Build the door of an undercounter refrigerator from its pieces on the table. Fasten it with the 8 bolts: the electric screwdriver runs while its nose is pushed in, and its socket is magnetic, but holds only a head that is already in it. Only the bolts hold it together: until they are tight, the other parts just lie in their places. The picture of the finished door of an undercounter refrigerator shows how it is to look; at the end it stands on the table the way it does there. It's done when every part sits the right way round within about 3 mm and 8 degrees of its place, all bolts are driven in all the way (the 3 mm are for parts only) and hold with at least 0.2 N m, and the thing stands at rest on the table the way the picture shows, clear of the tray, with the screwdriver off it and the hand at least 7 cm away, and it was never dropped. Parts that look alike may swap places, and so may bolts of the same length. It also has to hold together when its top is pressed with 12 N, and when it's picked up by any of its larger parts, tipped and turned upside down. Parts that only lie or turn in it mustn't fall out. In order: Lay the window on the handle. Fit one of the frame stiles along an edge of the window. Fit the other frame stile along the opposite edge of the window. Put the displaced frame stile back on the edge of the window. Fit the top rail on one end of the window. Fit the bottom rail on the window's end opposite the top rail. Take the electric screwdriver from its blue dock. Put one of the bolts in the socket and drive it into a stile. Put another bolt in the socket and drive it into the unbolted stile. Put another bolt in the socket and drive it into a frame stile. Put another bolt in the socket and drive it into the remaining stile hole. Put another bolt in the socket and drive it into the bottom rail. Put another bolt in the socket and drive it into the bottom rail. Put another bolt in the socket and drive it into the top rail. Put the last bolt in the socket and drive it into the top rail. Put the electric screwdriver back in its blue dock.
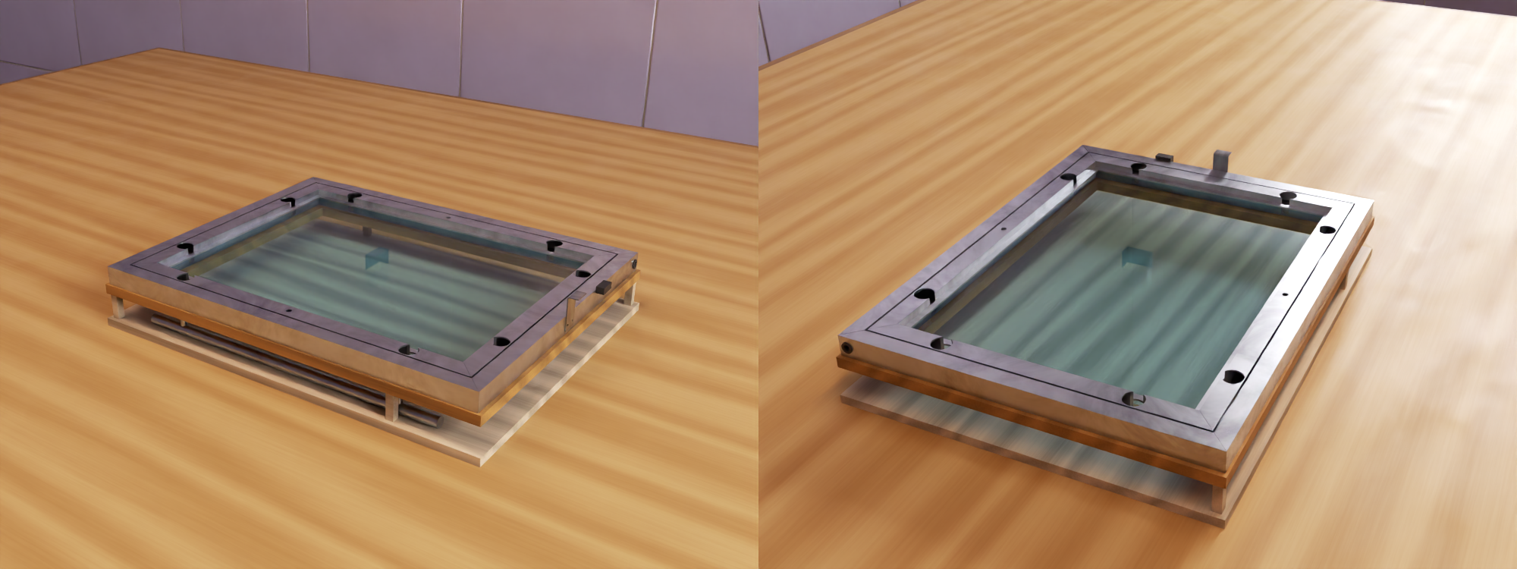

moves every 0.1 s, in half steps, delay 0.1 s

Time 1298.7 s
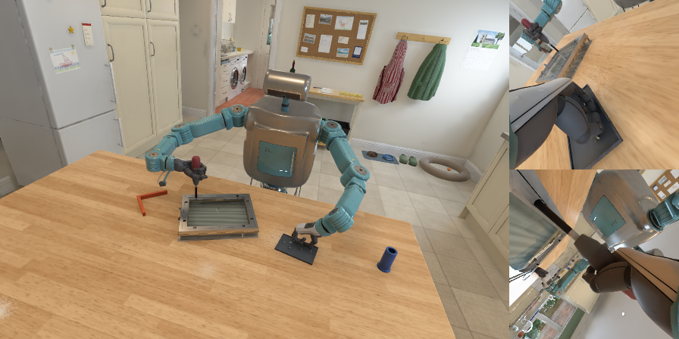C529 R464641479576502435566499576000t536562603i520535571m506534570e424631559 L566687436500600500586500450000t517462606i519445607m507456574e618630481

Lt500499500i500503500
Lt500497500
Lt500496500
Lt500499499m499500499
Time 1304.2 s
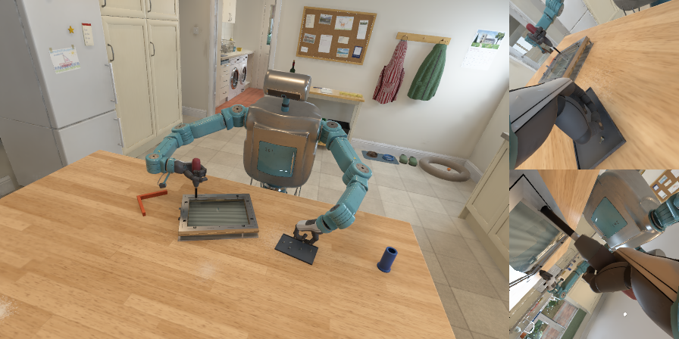C529 R464643479575504434566499575000t536562603i520535571m505534570e424631558 L566684436500600500586500450000t518461606i519448608m507456570e619628481

R498512501
hold
Rm501510488
hold
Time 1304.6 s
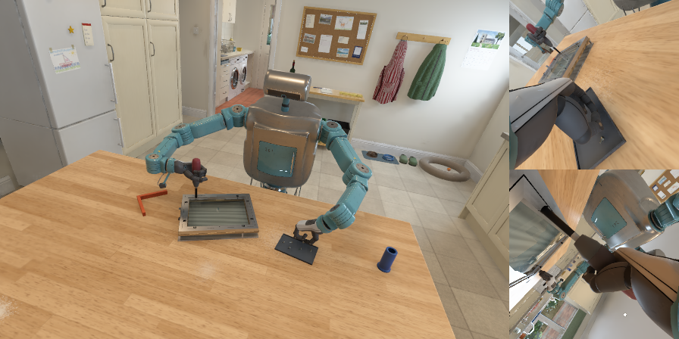C529 R464643479576504435565499576000t535562603i520535571m505535570e424631558 L566684436500600500586500450000t518461606i519448608m507456570e619628481

hold
hold
hold
hold
Rm500510488
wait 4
Re530572495
hold
hold
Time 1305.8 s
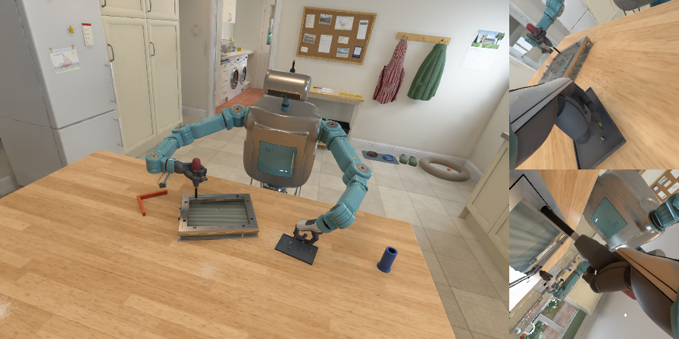C529 R464643479576504435565500576000t536562603i520535571m505534570e427638558 L566684436500600500586500450000t518461606i519448608m507456570e619628481

hold
R500514500
Ri502511484
hold
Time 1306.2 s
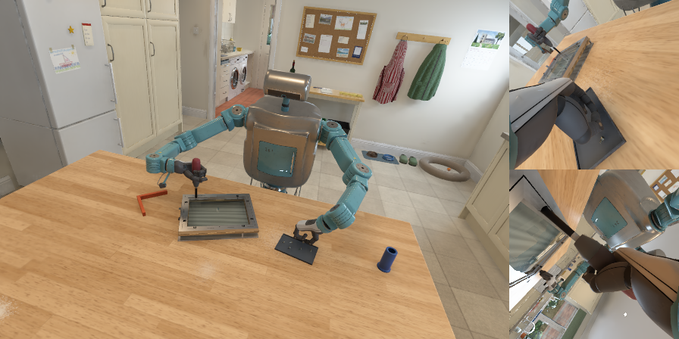C529 R464643479575504434566500575000t536562603i520535571m505534570e428639558 L566684436500600500586500450000t518461606i519448608m507456570e619628481

hold
hold
R498508501499500498500 L497496499
R498502501m501510488 L497490499
R498488501 L498480501499500503500
